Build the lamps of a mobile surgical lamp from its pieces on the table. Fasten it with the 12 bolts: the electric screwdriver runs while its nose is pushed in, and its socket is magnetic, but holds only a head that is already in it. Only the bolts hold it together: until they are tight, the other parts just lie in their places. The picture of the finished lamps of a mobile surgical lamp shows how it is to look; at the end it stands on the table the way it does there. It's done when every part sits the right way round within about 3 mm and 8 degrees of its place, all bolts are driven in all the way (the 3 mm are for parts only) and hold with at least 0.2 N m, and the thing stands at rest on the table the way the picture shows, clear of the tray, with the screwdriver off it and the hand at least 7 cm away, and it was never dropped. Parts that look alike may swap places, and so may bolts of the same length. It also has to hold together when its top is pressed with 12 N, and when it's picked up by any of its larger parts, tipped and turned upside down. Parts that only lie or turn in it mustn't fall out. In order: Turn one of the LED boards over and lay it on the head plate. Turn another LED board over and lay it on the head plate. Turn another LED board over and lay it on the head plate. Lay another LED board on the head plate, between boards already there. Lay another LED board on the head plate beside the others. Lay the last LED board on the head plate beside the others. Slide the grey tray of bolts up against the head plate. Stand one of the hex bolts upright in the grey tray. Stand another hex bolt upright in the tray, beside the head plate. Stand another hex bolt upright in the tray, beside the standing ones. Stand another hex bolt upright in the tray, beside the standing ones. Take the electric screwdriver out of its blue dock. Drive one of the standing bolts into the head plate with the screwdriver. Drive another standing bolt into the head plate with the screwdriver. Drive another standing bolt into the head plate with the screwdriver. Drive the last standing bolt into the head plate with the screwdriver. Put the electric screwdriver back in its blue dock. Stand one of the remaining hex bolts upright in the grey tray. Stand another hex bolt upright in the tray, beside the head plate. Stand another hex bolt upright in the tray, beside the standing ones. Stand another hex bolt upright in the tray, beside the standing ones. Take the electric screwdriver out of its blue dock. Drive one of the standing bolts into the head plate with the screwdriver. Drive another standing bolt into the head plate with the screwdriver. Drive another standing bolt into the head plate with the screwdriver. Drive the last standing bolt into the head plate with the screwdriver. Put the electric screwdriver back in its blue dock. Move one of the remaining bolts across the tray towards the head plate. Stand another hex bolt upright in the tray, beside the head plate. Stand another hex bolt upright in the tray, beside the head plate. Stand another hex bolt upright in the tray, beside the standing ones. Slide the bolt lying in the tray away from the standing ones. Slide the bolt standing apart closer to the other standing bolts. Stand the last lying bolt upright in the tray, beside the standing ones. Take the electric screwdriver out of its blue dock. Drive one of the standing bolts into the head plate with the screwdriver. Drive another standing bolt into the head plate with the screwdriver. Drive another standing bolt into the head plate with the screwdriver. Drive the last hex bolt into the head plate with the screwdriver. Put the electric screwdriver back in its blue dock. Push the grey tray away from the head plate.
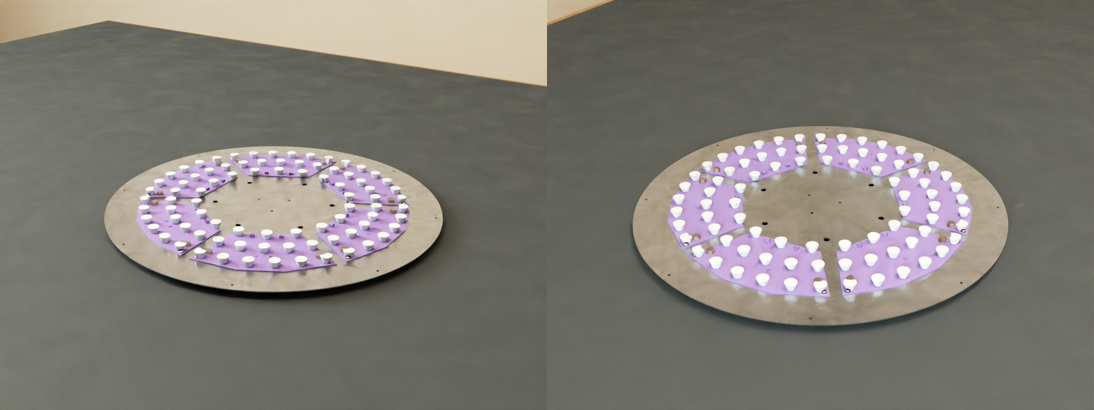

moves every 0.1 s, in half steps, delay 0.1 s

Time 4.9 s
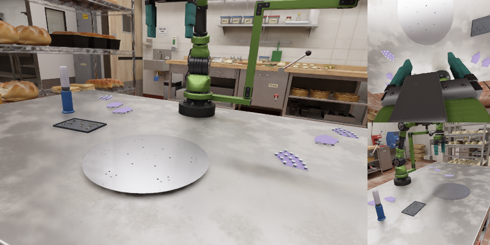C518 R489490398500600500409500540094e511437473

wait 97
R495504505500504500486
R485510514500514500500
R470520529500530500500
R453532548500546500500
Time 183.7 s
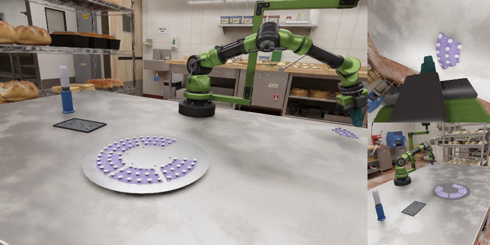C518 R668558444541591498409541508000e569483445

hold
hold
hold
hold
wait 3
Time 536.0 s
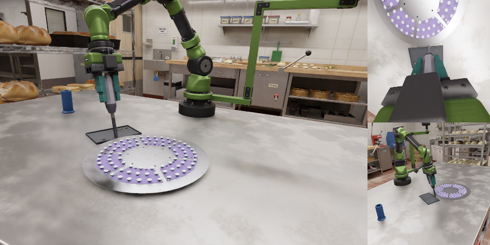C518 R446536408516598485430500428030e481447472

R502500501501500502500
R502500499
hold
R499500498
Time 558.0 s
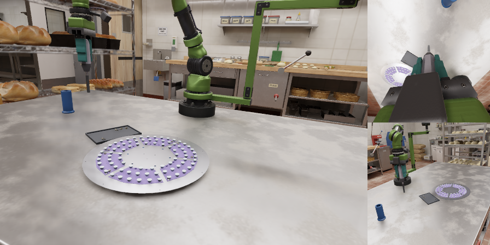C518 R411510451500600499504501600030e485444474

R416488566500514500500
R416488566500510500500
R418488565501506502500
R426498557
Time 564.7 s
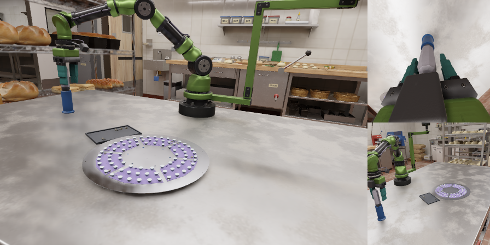C518 R386534474499600500515500599056e461461478

R594492473501476504460
R585502463500454508460
R565514456499432513500
R547522452496418516463
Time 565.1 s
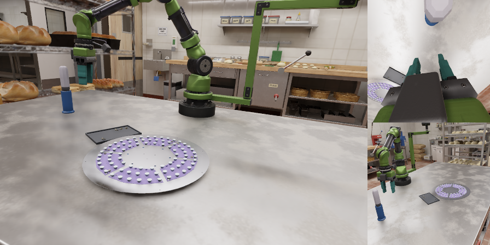C518 R405533468494600499491500600041e478447478

R540524448494414516500
R536524449492414515500
R536524449489414513500
R538526450487414512500
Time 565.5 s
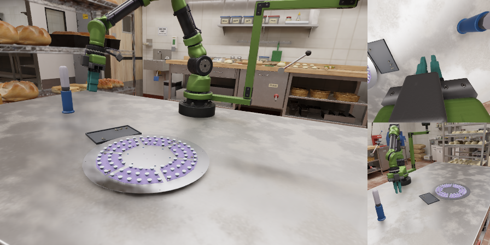C518 R414539457486598487432500574011e486442482

R540526450484412509500
R542524449483412507500
R544524449482412503500e473512509
R546522448482412501500e469516494
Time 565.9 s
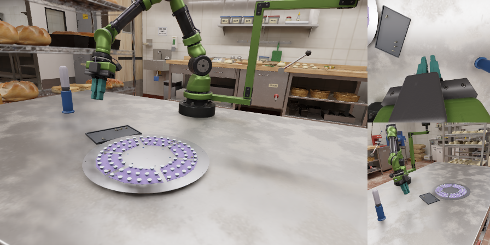C518 R423544446494595468402500517011e484442487

R547522450481412499500e463522485
R545520453482412496500
R545520453483414492500
R546520456485414490500
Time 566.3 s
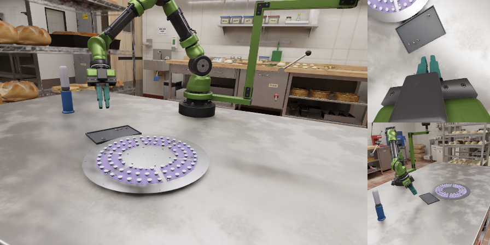C518 R433549435521589460412500453011e476446485

R547522460486412487500
R546524463488414487500
R541524466492422486500
R534526472495436489500
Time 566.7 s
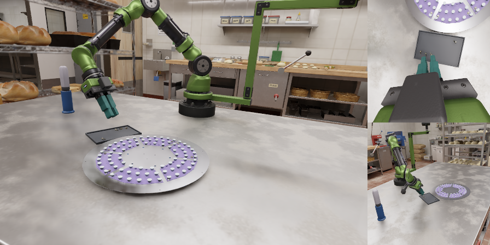C518 R444554425554582479464500407011e461461478

R521530484498462492500
R509528494499482496500e480532493
hold
hold
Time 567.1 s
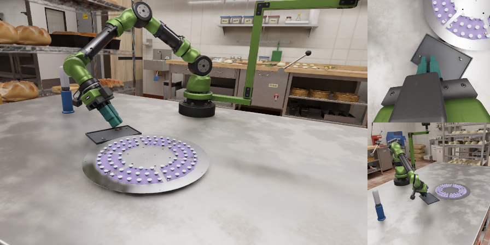C518 R447560423560579489483500401011e456468475

hold
R500500500
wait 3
R500502500
R501508498
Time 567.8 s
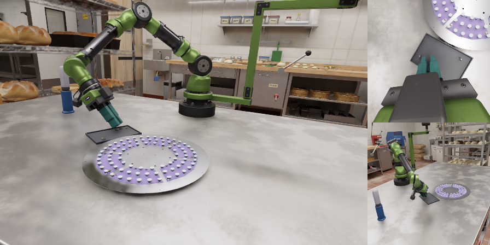C518 R447560423560580489482499402011e456468475

R501512498
R501512498
R499510498
hold
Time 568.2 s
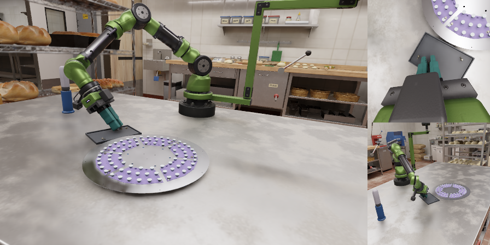C518 R447562423560580489482499402011e456469474

hold
R500500500501498502497
hold
R502500499500500500500
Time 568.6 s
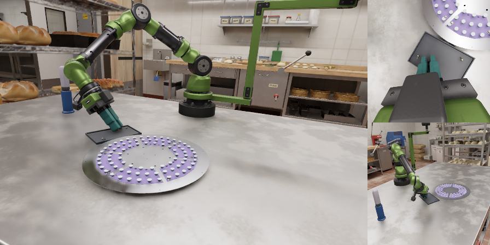C518 R447562423559580490483500401010e456469474

R502500499500500500497
R500500500
hold
R500500500500500500508
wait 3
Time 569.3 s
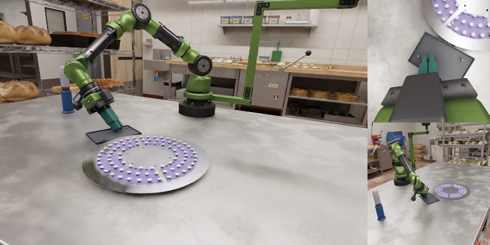C518 R447562423559580490483500401006e456469474

hold
hold
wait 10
R502490499501496502500
R506476498502490508500
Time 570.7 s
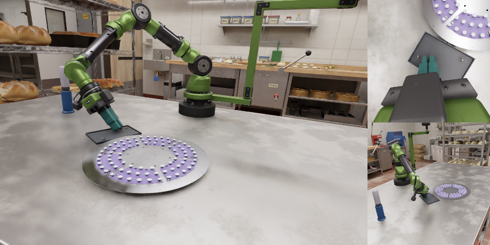C518 R447562423559580490483500401006e456469474

R519476493502472522500
R533486485500452537500
R539496475496438549500
R540500471491434552500
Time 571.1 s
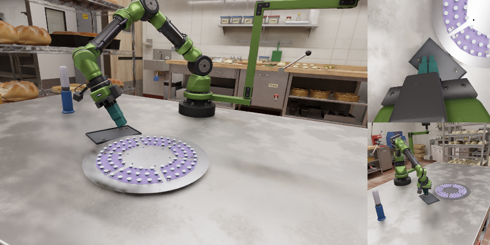C518 R452558420542591503510499401006e463462471

R537500469486436547500
R536498472480440543500
R529506478482454532500
R517516485488474518500
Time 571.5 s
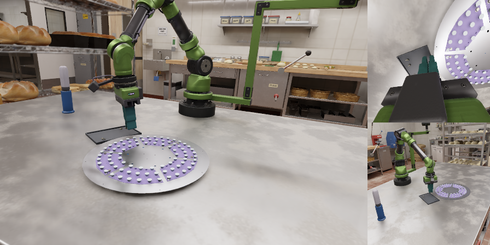C518 R460558414506600503554500416006e477451467

R506516492496488507500
R501508498499496502500
R500502500
hold
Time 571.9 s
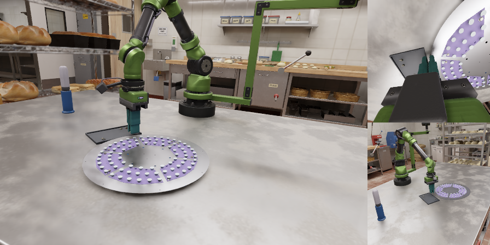C518 R462561413500600500561500421006e480450466

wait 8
R498504501
R496510499
R493512496
R490506492
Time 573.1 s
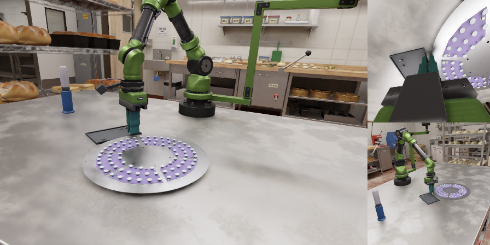C518 R461562413500600500561500421006e479450466

R487502491
R487500491
R485500490
R485500490
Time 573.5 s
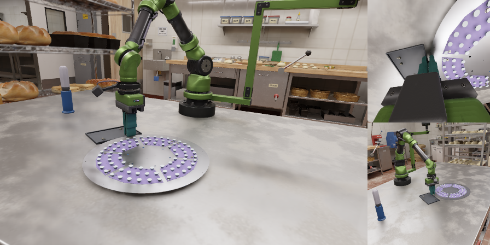C518 R458563411500600500561500421006e477453464

R490500492
R495500497
hold
R498500501
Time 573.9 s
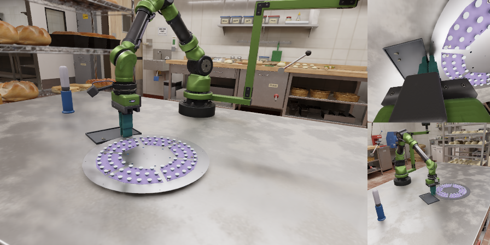C518 R457563409500600500561500421006e477453464

hold
hold
hold
hold
hold
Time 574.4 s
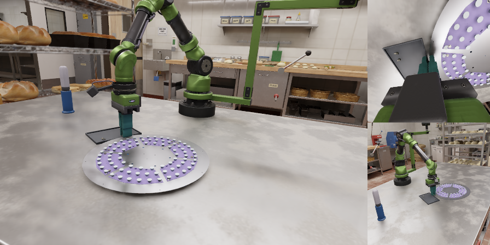C518 R457563409500600500561500421006e476453464

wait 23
R498500501500500500514
R498500501500500500503
R500498500
R500492500
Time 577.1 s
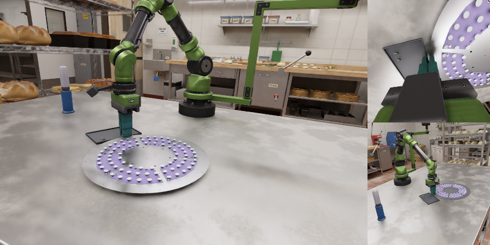C518 R456563409501600500561499421006e476453464

R499486502499504502505
R497478505496512507500
R493480512493526512500
R485486523490546523500
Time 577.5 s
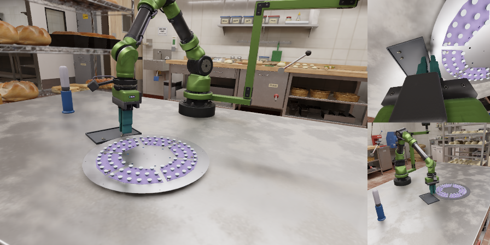C518 R456559410497600498556500417011e479451465

R477492531486560533500
R476494535487566537500
R477496539493570537500
R478496543498572540500
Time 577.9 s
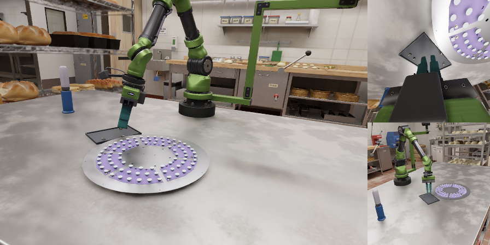C518 R451558417471596496514500401011e491445465

R478496543503570541500
R480498543508566537500
R483502536508554531500
R490514523507534519500
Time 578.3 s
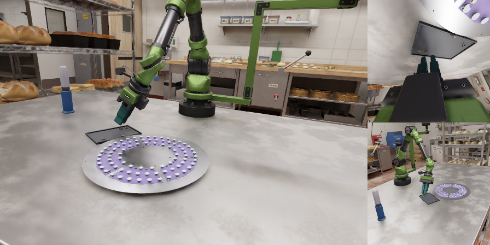C518 R447557426449584520465500406011e502446456

R495520512505516509500
R497514505
hold
hold
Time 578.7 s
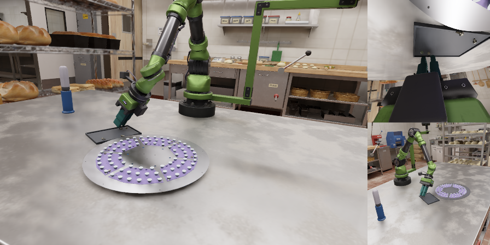C518 R446560429446580528454500411011e503451449

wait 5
R499504498
R499512496
R499514496
R499508498
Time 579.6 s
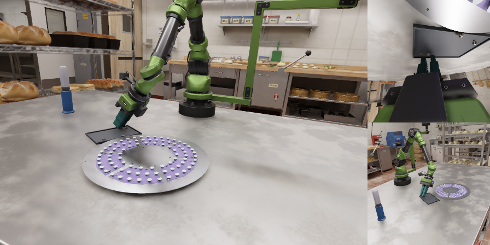C518 R445561428447580528454500411011e503451448

R499502498
hold
R500500500500500500497
hold
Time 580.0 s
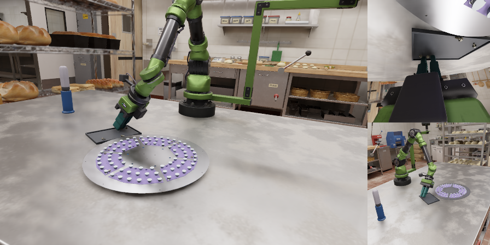C518 R445562428446580528454500411011e502452448

hold
R500500500500500500508
hold
R500500500500500500497
hold
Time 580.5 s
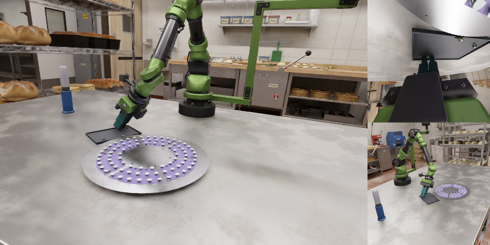C518 R445562428446580528454500411009e502452448

R500500500500500500497
hold
hold
hold
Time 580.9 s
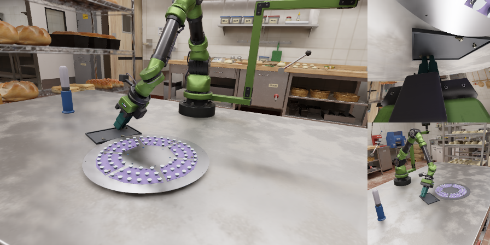C518 R445562428446580528454500411006e502452448

hold
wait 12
R502494499499504498500
R506478498497514497500
R511472495494532493500
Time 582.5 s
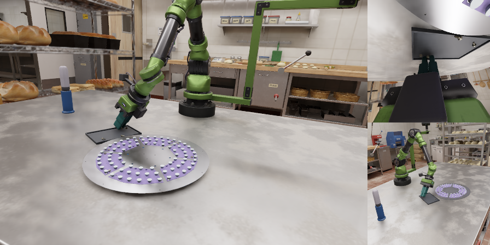C518 R446561428448580529452500412006e502452448

R518484491488556487500
R527496486483576482500
R531500483481584482500
R532502481477586485500
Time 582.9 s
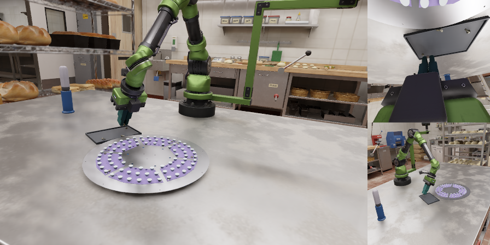C518 R451558425477589539414500449006e496453449

R529500478475588490500
R527500476474588495500
R525500477473586499500
R520498476472586505500
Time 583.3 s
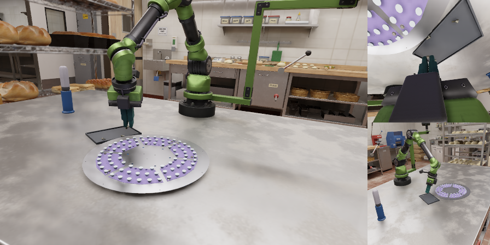C518 R457558420501596529400500505006e493453450

R519498476473586509500
R516500475476584513500
R514498475479582514500
R513504480483568513500
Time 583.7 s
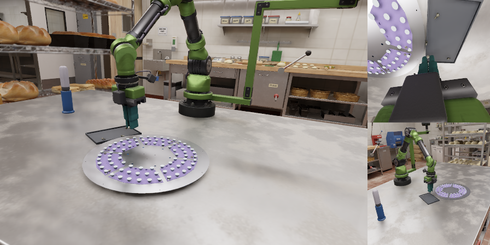C518 R461558415505600507423499564006e495449454

R508514490490544511500
R505518495495522505500
R501510498499508502500
hold
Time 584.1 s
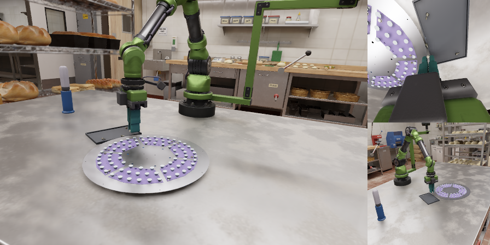C518 R462560413500600500445500584006e499448454

hold
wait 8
R500504500
R498510499
R495514497
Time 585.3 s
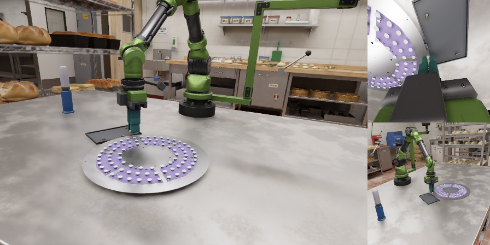C518 R462561413500600500445500584006e499449453

R490510494
R489506490
R489502490
R490500494
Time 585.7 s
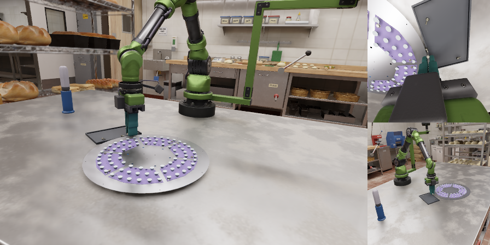C518 R460563411500600500445500584006e497450452

R493500496
R498500499
hold
hold
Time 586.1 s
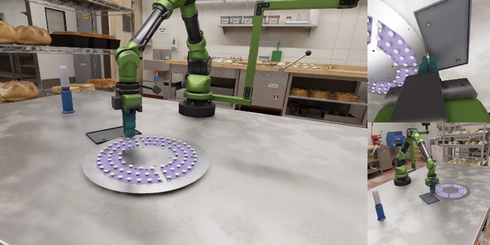C518 R459563411500600500445500584006e497451451

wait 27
R500500500500500500503
hold
R500498500
R500494500
R500488500500504500500
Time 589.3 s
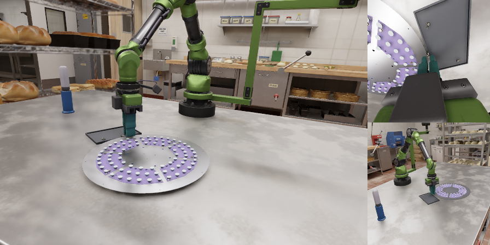C518 R459562411500600500445500584009e497451452

R497478503499510502500
R492476510496524509500
R490484517493544519500
R486494525490562525505
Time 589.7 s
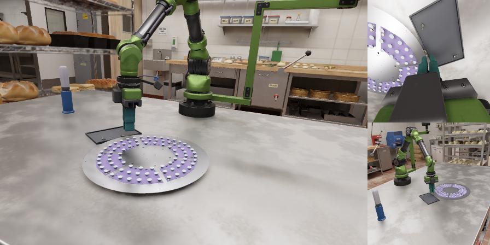C518 R457558413492600498462499593009e502447454

R483498529492572531500
R482498532497576534500
R482496534503576532500
R483496538507576533500
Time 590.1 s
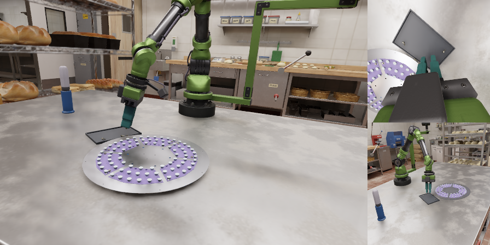C518 R454558419472596503510499600014e512447452

R484496540511576532500
R486496539514574529500
R490498538517568526500
R494504533516558521503
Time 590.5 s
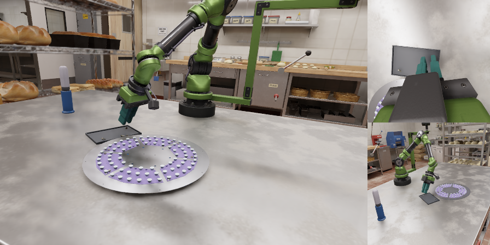C518 R451557427460586531561500579014e527458440

R497514519511536511500
R499520511505518505500
R501516504502506501500
R500506500500500500496
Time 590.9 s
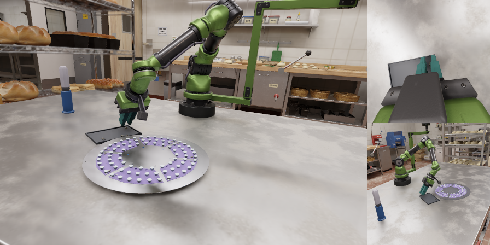C518 R450560431463580547579500562017e530469432

R500500500500500500500
hold
hold
hold
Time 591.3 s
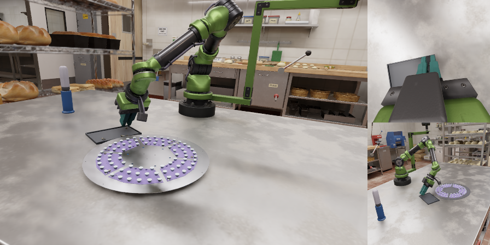C518 R450560431463580547579500562011e530470431

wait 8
R500502500
R499510498
R499516496
R499512496
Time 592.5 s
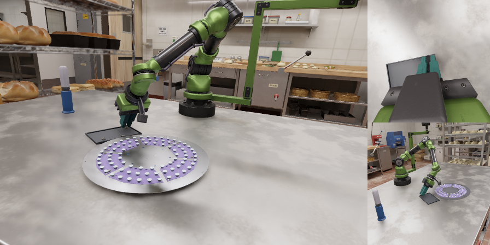C518 R450561431463580547579500562011e530470431

R499504498500498500500
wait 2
R500500500500500500497
R500500500500500500508
hold
